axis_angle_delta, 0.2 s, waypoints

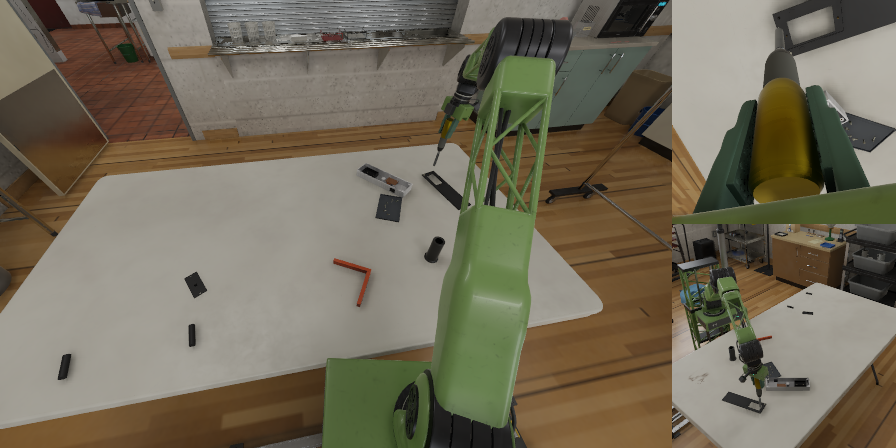R 1024 -223 205, -5 14 -99, -91 -41 -1, 34. Base. Head 2 48. Camera 19 197 747, 67 2 -74, 3 -100 0

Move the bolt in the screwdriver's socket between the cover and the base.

position: 0.1 0.5 0.1; gripper: 0.0
base: 0.0 0.0 0.0
